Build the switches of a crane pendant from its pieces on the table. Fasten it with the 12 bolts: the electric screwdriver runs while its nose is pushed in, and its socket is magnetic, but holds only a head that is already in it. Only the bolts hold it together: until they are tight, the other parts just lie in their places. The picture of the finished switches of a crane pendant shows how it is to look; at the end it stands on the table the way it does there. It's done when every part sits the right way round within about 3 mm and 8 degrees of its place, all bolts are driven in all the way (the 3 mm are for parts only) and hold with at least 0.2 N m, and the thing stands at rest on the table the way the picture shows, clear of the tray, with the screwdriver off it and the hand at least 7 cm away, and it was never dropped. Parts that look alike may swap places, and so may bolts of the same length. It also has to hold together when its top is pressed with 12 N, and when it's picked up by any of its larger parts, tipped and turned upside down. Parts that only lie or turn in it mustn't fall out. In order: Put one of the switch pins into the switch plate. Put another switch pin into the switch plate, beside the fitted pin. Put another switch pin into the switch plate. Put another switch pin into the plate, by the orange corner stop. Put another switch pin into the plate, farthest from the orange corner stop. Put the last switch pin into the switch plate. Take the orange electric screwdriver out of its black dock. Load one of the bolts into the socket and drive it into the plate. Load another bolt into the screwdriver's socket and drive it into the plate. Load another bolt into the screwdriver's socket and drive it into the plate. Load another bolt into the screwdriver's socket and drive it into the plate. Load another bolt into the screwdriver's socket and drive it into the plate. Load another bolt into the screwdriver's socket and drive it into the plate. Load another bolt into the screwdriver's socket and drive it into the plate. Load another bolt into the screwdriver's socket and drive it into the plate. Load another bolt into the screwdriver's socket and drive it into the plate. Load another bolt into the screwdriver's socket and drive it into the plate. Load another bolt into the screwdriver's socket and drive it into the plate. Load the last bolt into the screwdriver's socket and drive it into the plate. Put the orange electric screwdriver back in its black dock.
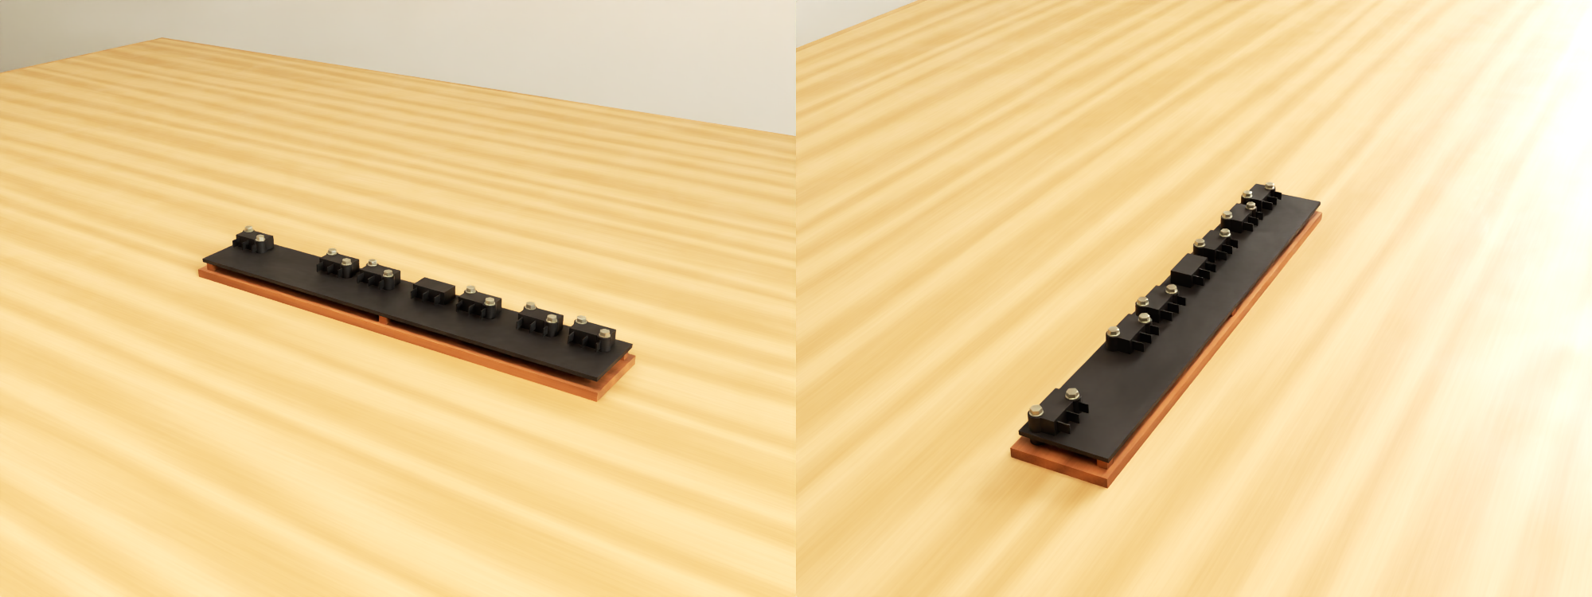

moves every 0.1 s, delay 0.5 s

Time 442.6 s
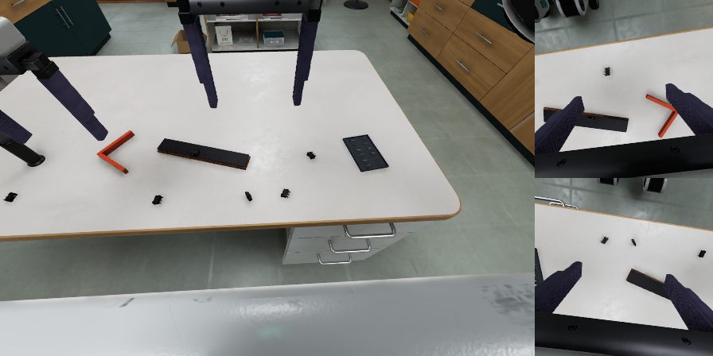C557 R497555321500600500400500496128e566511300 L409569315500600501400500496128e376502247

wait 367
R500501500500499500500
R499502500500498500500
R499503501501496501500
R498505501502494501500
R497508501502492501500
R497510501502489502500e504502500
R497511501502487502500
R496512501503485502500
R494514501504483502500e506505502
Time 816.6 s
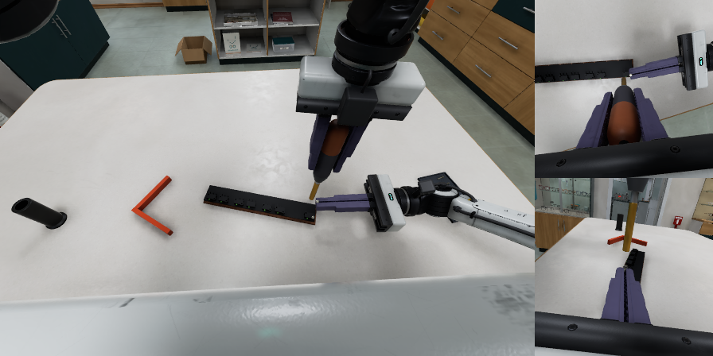C556 R530610306401513504504501600002e631561249 L526572305500600500599500487032e451503295

hold
hold
hold
hold
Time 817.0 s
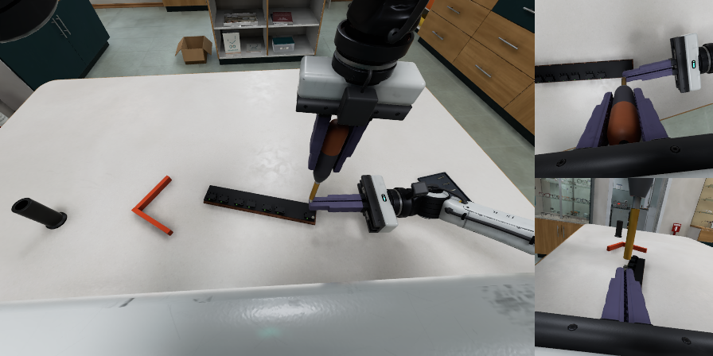C556 R525609305401510503503500600002e629564249 L526572305500600500599500487032e451503295

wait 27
L500501500
L499503500
L499504499
L499503499
L499503500
L500503501
L500502500
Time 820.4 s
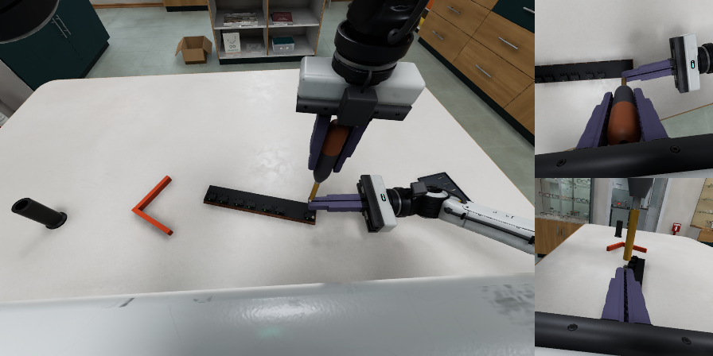C556 R525609305401510503503500600002e629564250 L526573305500600500599500487032e451504295

L500501500500503500500
L500500500500512500500
L500499500500523500500
L500500500501537500500
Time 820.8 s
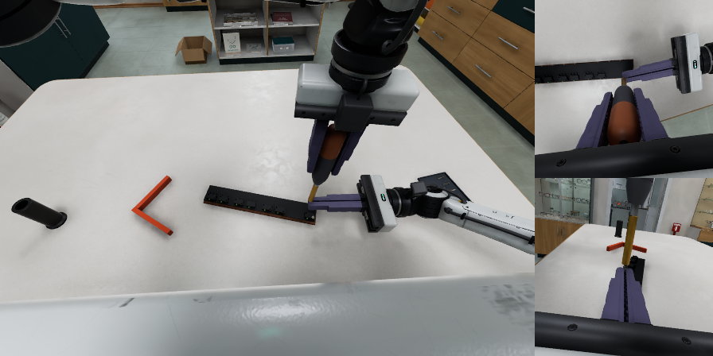C556 R525609305401510503503500600002e629564250 L525575305500600500599500487032e451504295

L500500499501547500500
L500500499500551500500
L500500500500552500500
L500499500500549500500
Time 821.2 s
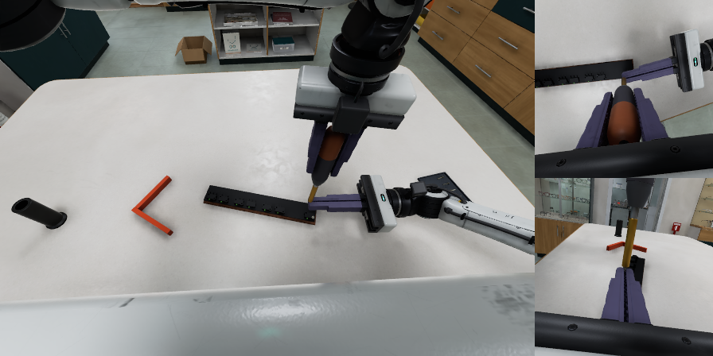C556 R525609305401511504504500600002e629564250 L526575305500600499598499479032e451505296

L500499499500541500500
L500499499500527500500
L501499500500514500500
L500500500500505500500
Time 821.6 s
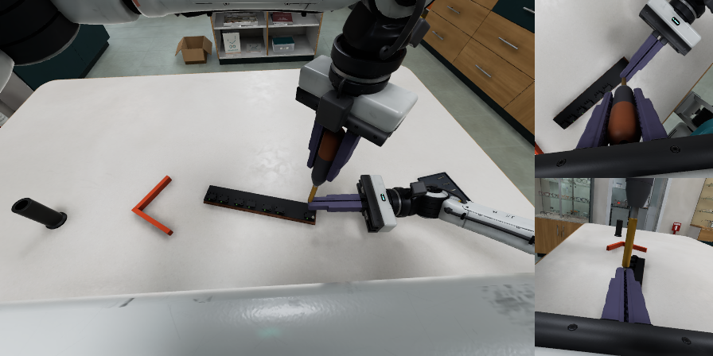C556 R525609305401511503504500600002e629564250 L526575305500600500564500424032e451509297

hold
hold
hold
hold
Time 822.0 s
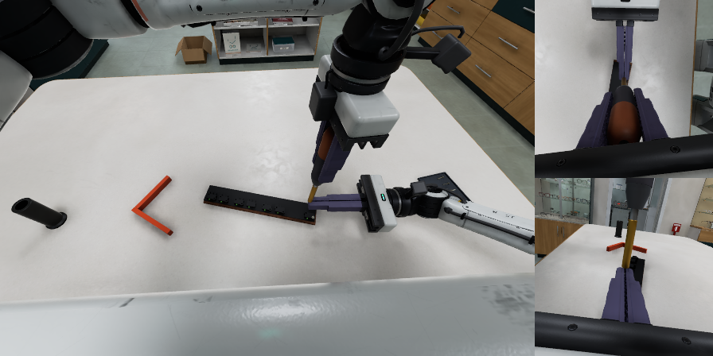C556 R525609305401510503503500600001e629564250 L526575305500600500510500400032e451512298

hold
hold
hold
hold
hold
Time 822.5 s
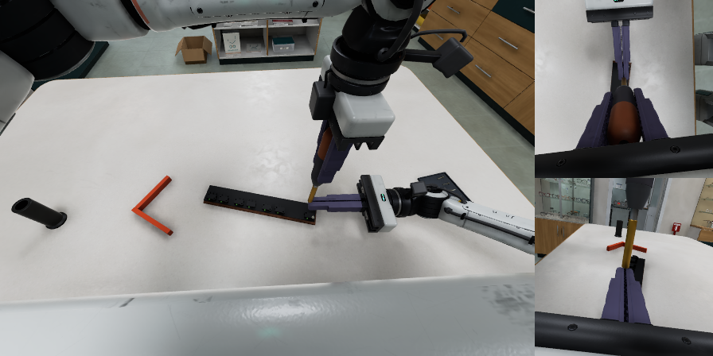C556 R525609305401510503503500600002e629564250 L526576305500600500505500400032e451512298

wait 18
R500500500500500500514
R500500500500500500511
hold
hold
hold
hold
hold
R503500500
R507499500
R514498500
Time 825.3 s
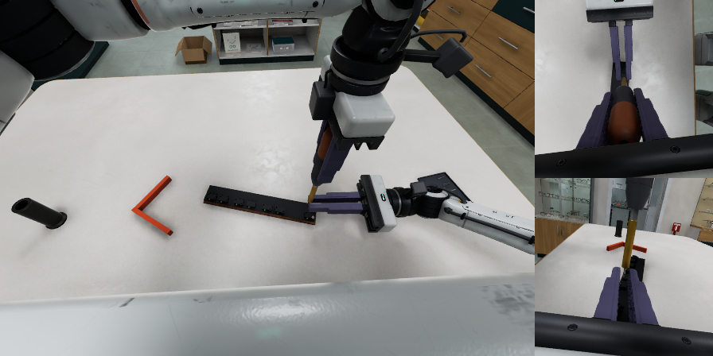C556 R525609305401510503503500600013e629564250 L525576305500600500505500400032e451512298

R521498499e506487496
R528499501501500496500 L501500500
R531501505501500490500 L500503500
R537504507502499484500 L500510500
R545506509503499479500 L500516500
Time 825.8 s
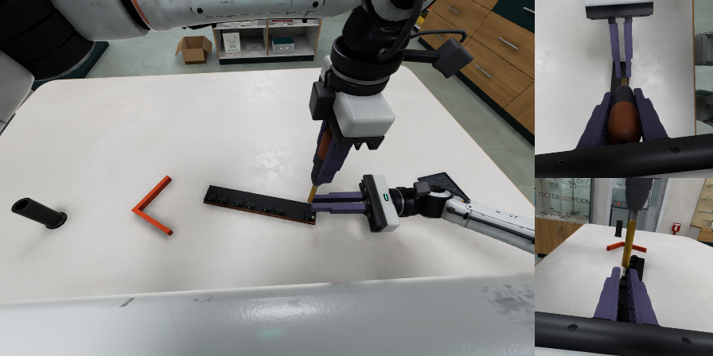C556 R527609305401510503504500600013e630563249 L526576305500600500505500400032e451512298

R550507511504498476500 L500520500
R551507512504498475500 L501520499
R553506512503497475500 L501516499
R555505511503497475497 L500509500
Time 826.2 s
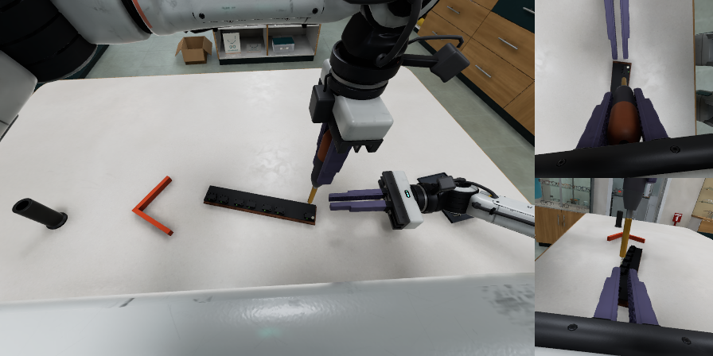C556 R538609306402518504504499600013e633556247 L526577305500600500505500400032e451513298

R555505510503497475506 L500503500
R554505510502497475500 L500500500
R555505510502496475500
R557504510502495474500
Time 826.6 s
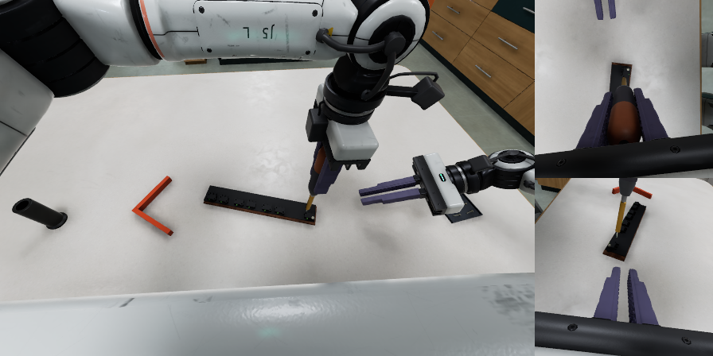C556 R562612311416554503499492600013e637544244 L526586305500600500505500400032e451517299

R557502511501495474500
R556501511500496475500
R553502510500496476500
R551503509500495477500
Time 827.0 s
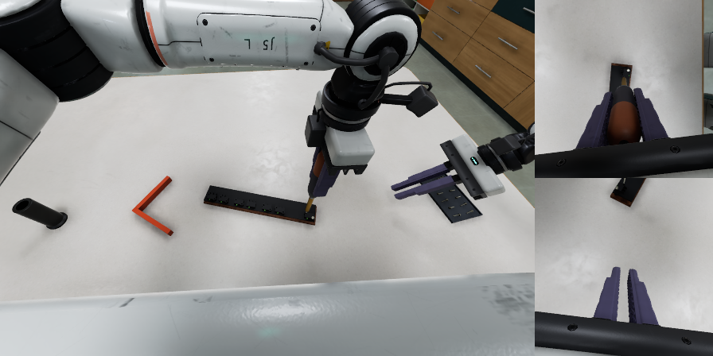C556 R587614316442581503491490599009e637539243 L526588305500600500505500400032e451518299

R540506508500495482500
R525511505500497488500
R512517502500499493500
R504520500
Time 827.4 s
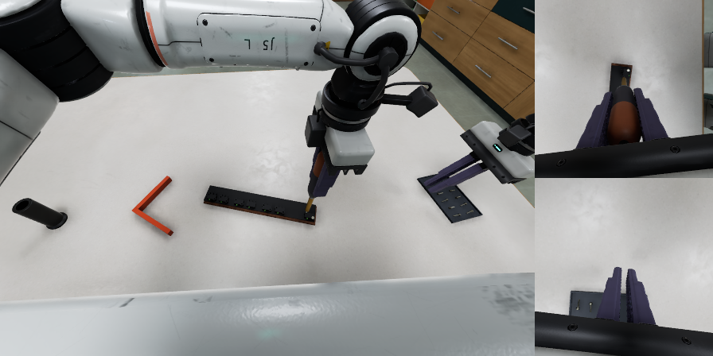C556 R612615321476597501481494598009e637539246 L526588305500600500505500400032e451518299

R500516500
R499509500
hold
hold
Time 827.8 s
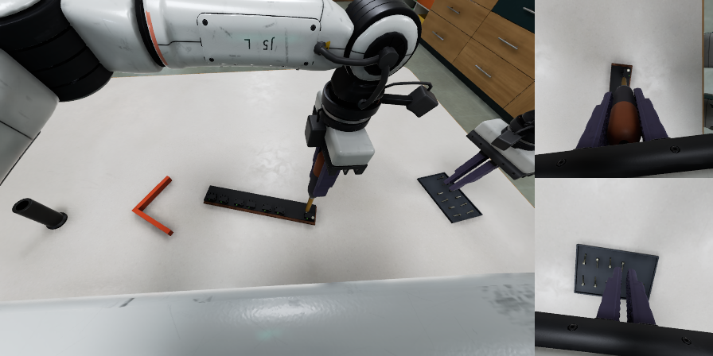C556 R627618324499600500476499597009e636542249 L526588305500600500505500400032e451518299

hold
hold
hold
hold
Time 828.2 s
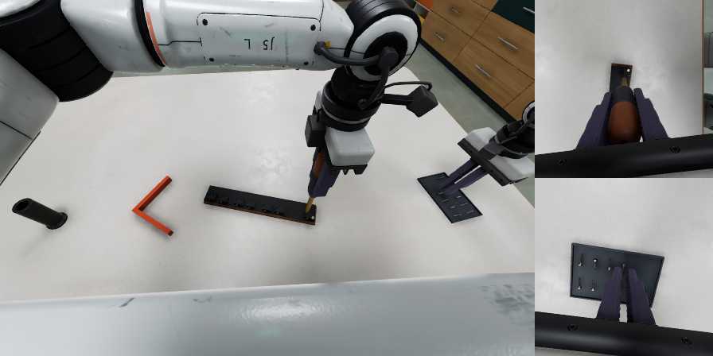C556 R628624324500600500475500597009e635543250 L526588305500600500505500400032e451518299

hold
hold
hold
hold
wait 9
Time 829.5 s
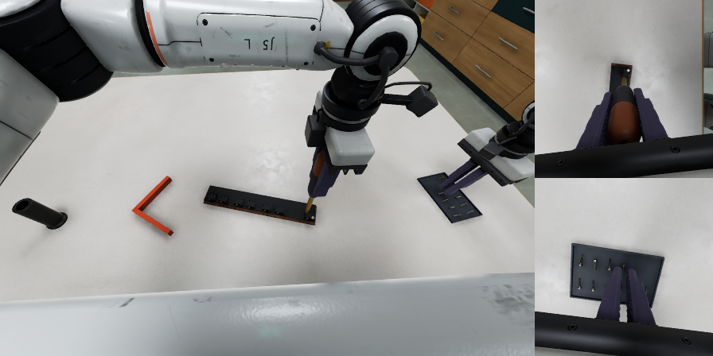C556 R627624324500600500475500597009e635543250 L526588305500600500505500400032e451518299

hold
hold
hold
hold
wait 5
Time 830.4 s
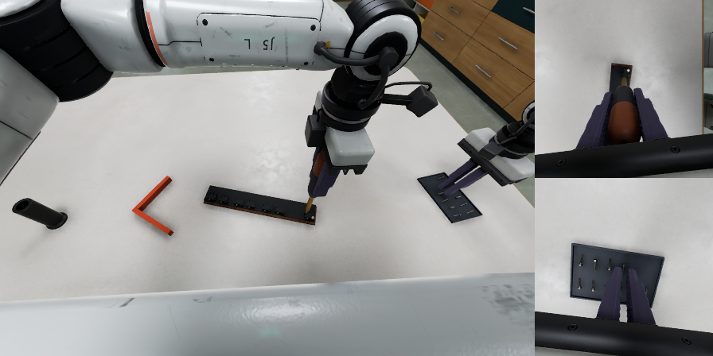C556 R627624324500600500475500597009e635543250 L526588305500600500505500400032e451518299

hold
hold
hold
hold
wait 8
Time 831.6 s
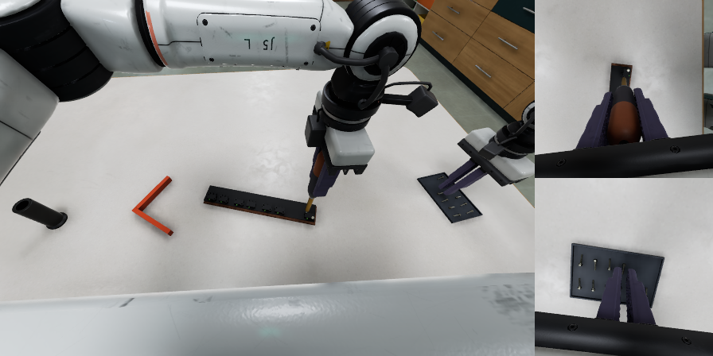C556 R627624324500600500475500597009e635543250 L526588305500600500505500400032e451518299

hold
hold
hold
hold
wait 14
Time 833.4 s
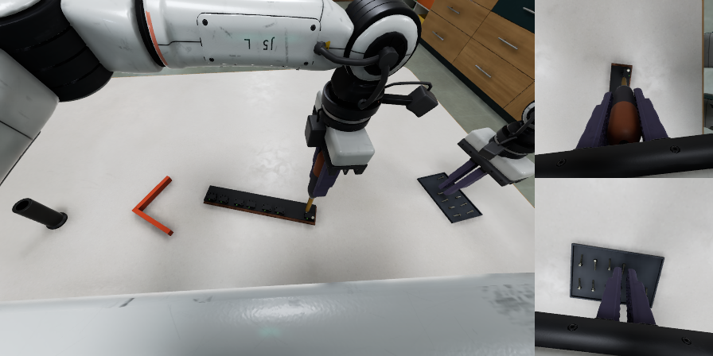C556 R627624324500600500475500597009e635543250 L526588305500600500505500400032e451518299

hold
hold
hold
hold
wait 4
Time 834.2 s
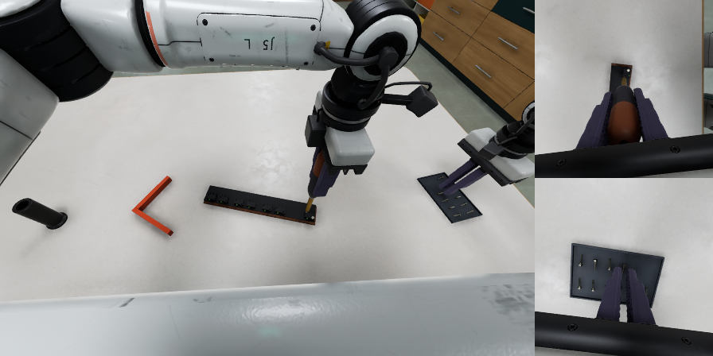C556 R627624324500600500475500597009e635543250 L526588305500600500505500400032e451518299

hold
hold
hold
hold
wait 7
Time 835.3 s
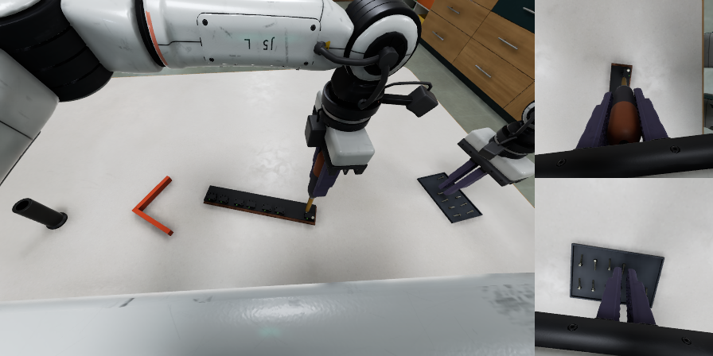C556 R627624324500600500475500597009e635543250 L526588305500600500505500400032e451518299

hold
hold
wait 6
L500500500
L500501500
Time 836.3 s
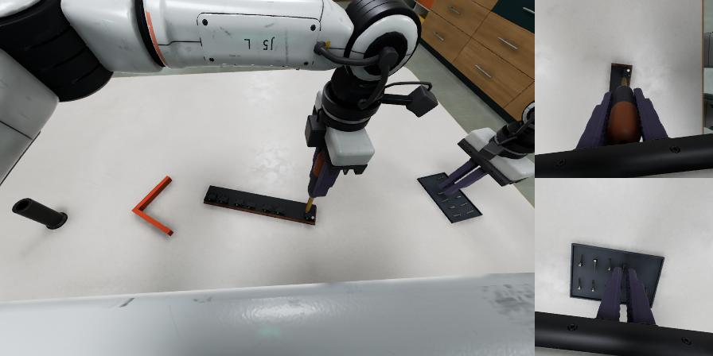C556 R627624324500600500475500597009e635543250 L526588305500600500505500400032e451518299

L500501500
L500501500
hold
L500500499
hold
L499499500
hold
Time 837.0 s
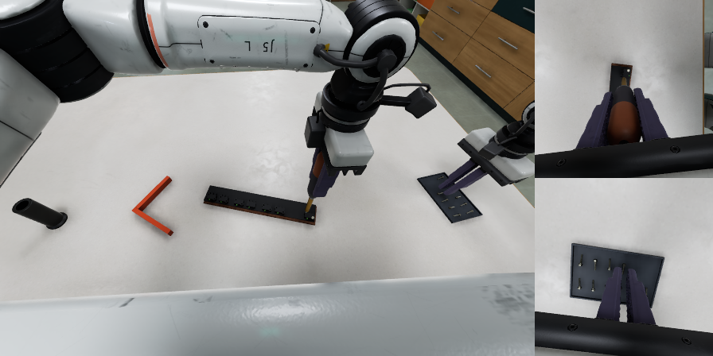C556 R627624324500600500475500597009e635543250 L526589305500600500505500400032e451519299

L500499501
hold
hold
hold
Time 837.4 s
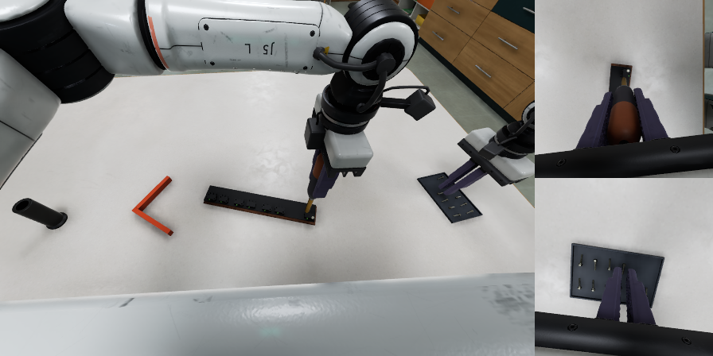C556 R627624324500600500475500597009e635543250 L526589305500600500505500400032e451519299

L500500500
hold
L499500500
hold
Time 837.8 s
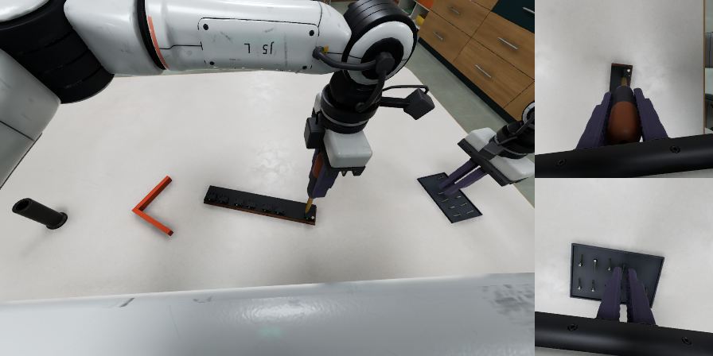C556 R627624324500600500475500597009e635543250 L526589305500600500505500400032e451519299

L500500500
hold
R500501500 L500500500
L500500500
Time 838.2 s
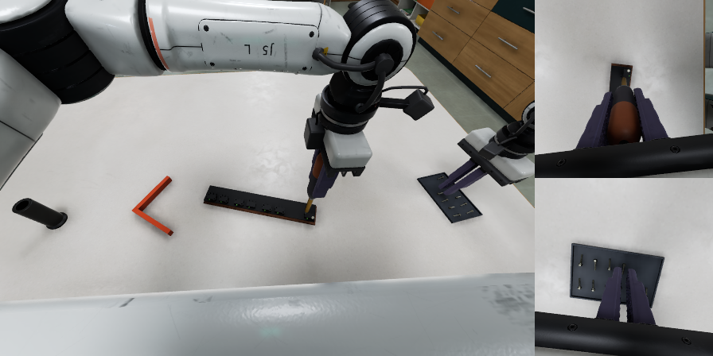C556 R627624324500600500475500597009e635543250 L526590305500600500505500400032e451519299

hold
hold
hold
hold
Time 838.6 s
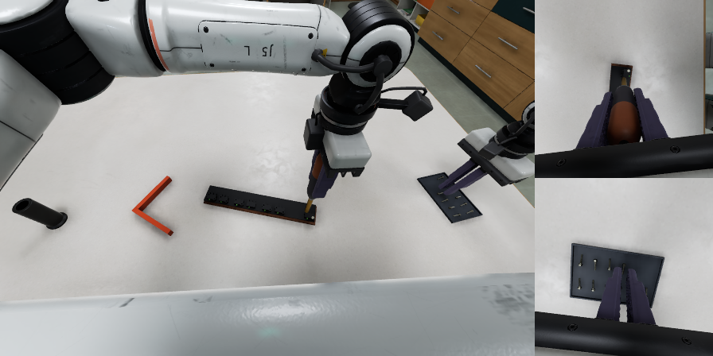C556 R627624324500600500475500597009e635543250 L526590305500600500505500400032e451519300

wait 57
R500501500
R501503500
R502506499500499500500
R502506499
R501505500
R500504500
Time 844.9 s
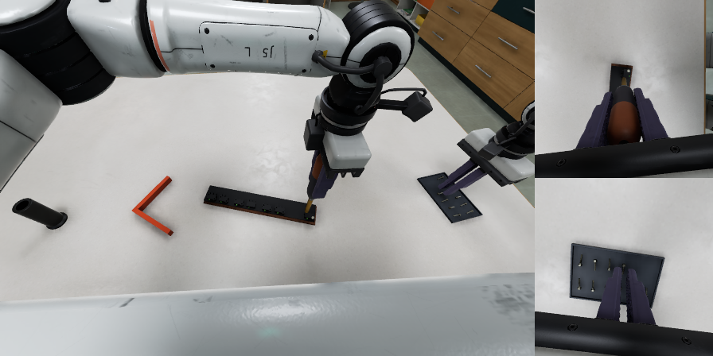C556 R627624324500600500475500597009e635544250 L526590305500600500505500400032e451519300

R500505500e500498502
R500504500
R501502500
hold
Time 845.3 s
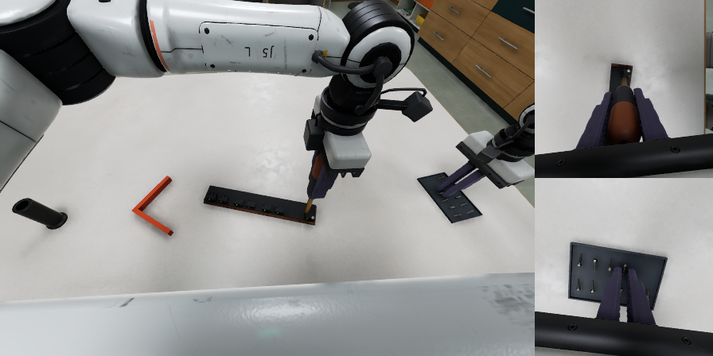C556 R628626324500600500475500597009e635544250 L526590305500600500505500400032e451519300

hold
R500501499500500500491
hold
hold
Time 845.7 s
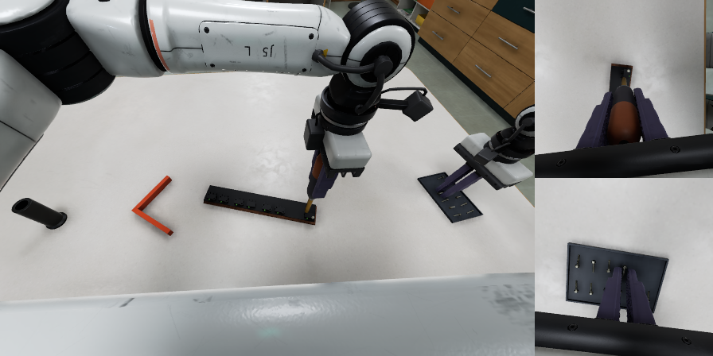C556 R628628324500600500475500597009e635544250 L526590305500600500505500400032e451519299

R500501501500500500500
hold
hold
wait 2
R500501501
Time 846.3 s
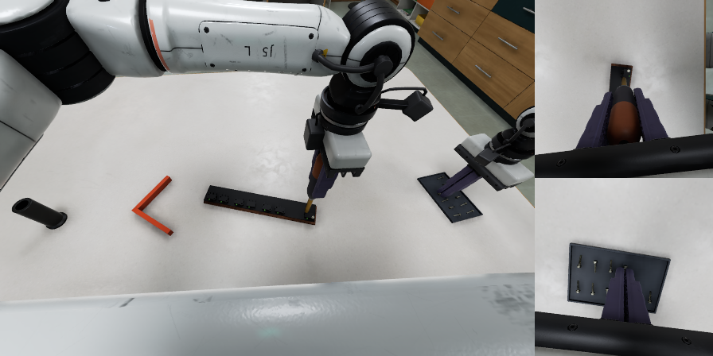C556 R628628323500600500475500597002e635543250 L526590305500600500505500400032e451519300

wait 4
R500500501
R500497501
R500492501
R499486500
R493485499500501502500
R483489498500502504500
R471494496500502507500
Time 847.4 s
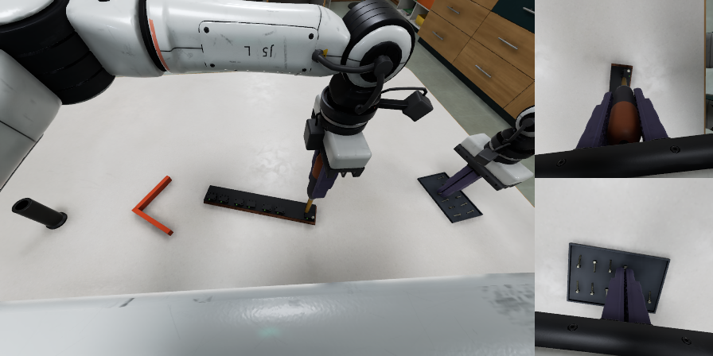C556 R628628323500600500475500597002e635544250 L526590305500600500505500400032e451519300

R458496495500503510500
R450496495500504512500
R446497494499505513500
R445497494499505513500
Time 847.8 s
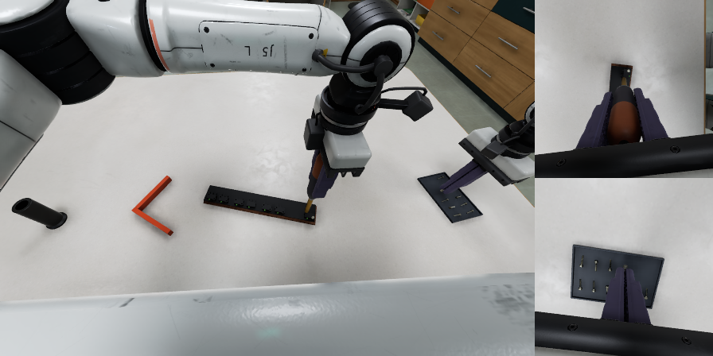C556 R626623323498600500476499597002e636542250 L526590305500600500505500400032e451519300

R446496494499504513500
R447495494499504513500
R448495494499504513500
R448495493499504513500
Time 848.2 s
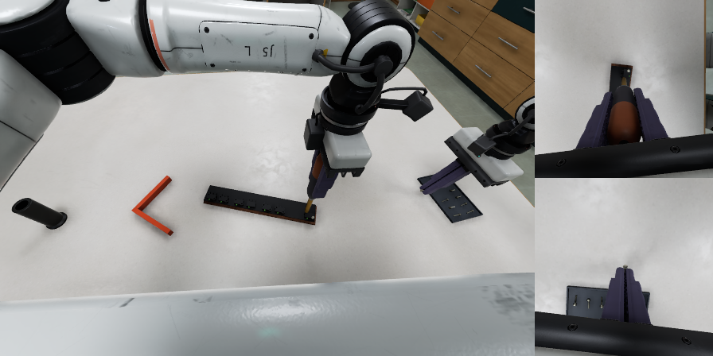C556 R607621321484599501481496598002e636541248 L526590305500600500505500400032e451519300

R447496492499504513500
R448495492499504513500
R449495492498504512500
R449494492498504512500
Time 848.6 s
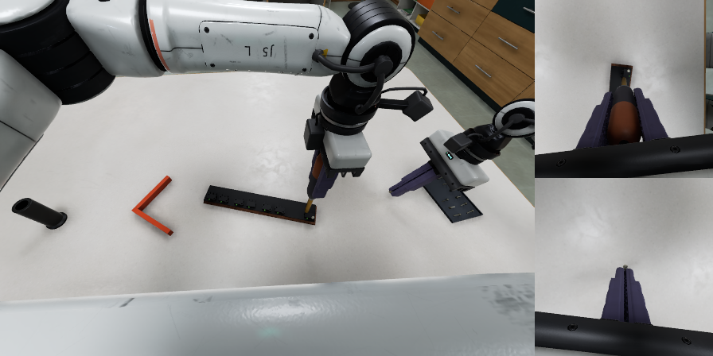C556 R583619318465594501489495599002e636543249 L526590305500600500505500400032e451519299

R448493492498503513500
R449494493498503512500
R453496495498503511500e492513511
R462502496499502508500
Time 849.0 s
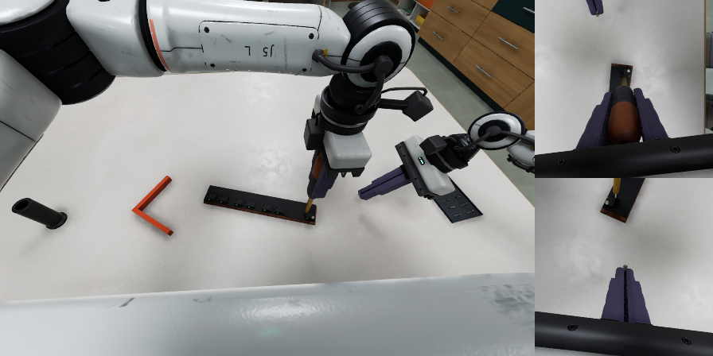C556 R561617315448586502496495600002e635546250 L526590305500600500505500400032e451519299

R473509498499501505500
R482514499
R488517501500501501500
R492515501
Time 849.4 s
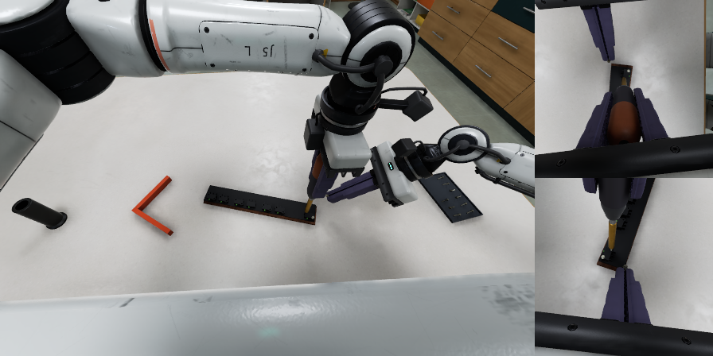C556 R540615312436577502501498600002e632552254 L526590305500600500505500400032e451519300

R495512500
R497509500
R498507500
R500507500
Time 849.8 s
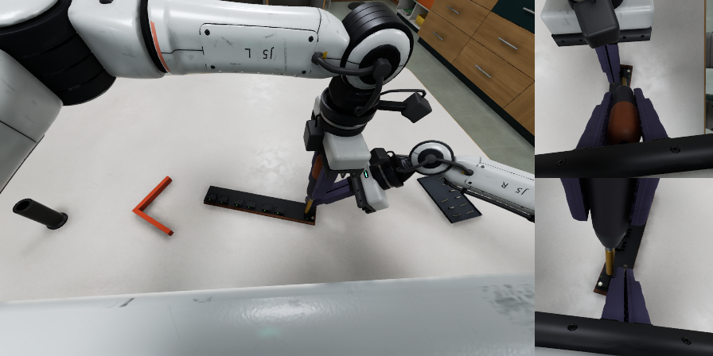C556 R527619311429571502503501600002e629558258 L526591305500600500505500400032e451519300

R500507500
R500508500
hold
hold
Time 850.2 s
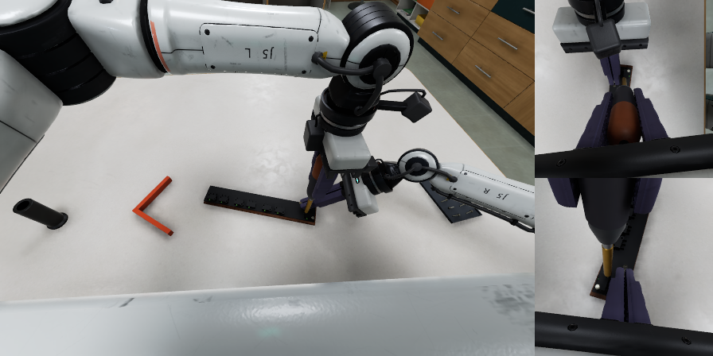C556 R524624311429570503504500600002e627562259 L526590305500600500505500400032e451519300

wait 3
L500502500
L500505500
L500506501
L500505501
L500504500
L500504500
